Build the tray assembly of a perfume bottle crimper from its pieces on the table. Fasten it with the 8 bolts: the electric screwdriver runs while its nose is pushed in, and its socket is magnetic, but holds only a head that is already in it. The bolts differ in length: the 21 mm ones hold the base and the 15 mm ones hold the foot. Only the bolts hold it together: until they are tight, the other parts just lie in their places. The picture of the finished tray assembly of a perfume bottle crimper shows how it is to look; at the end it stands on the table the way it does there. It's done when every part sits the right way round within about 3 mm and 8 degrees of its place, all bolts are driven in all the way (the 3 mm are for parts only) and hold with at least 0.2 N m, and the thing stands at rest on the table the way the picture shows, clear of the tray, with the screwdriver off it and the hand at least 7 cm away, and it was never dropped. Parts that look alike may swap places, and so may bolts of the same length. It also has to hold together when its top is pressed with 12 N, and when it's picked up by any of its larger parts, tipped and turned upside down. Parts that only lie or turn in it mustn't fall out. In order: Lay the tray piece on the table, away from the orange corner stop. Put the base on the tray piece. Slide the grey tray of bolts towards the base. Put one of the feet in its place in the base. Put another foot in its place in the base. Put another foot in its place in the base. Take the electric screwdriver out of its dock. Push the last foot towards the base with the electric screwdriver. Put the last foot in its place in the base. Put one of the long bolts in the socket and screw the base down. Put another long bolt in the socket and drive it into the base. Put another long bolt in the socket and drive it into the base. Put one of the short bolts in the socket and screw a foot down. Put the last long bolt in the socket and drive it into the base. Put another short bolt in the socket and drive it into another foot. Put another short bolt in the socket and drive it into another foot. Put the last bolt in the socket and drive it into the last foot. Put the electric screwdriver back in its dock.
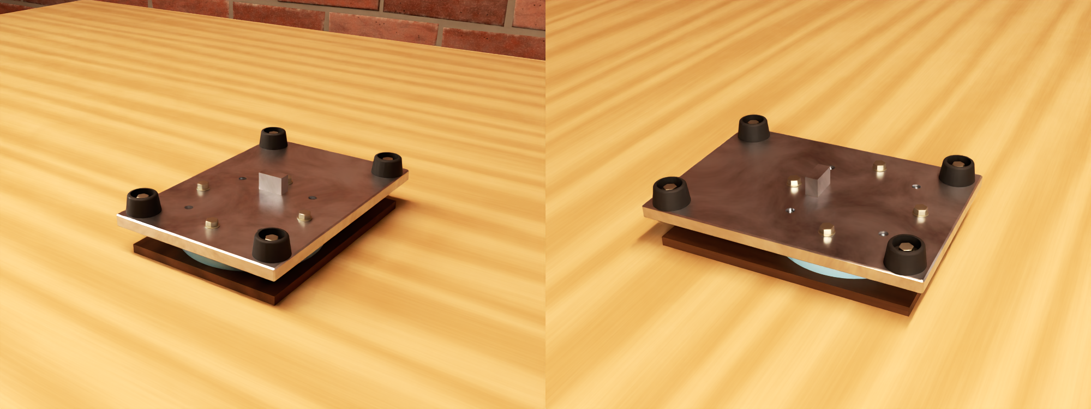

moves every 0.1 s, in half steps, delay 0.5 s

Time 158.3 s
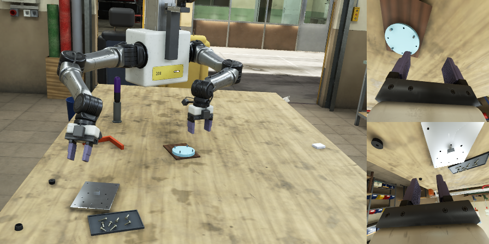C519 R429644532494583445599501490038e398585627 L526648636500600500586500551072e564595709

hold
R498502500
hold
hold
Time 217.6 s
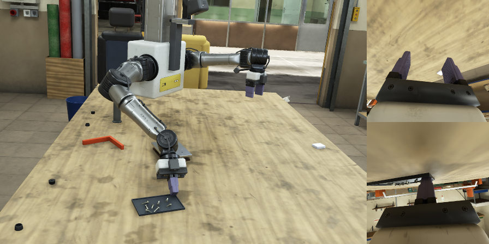C519 R506665532519571432596502529000e442597611 L591618686500600500566500575072e596586768

R560524575514486501500
R558524574514486501500
R557524576514488501500
R557522576516488504500
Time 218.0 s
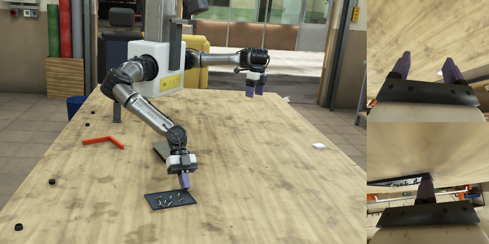C519 R515665542521576439593503536000e445596611 L591618686500600500566500575072e596586768

R558522574516486504500
R556524574514486503500
R553524575514488503500
R551522577514488503500
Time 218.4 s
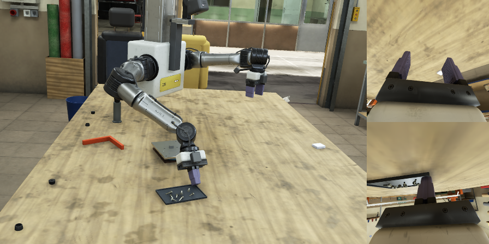C519 R524665552524580445591502542000e448595610 L591618686500600500566500575072e596586768

R551522578514488503500
R546522579514488503500
R544522579514488503500
R540522580512486503500
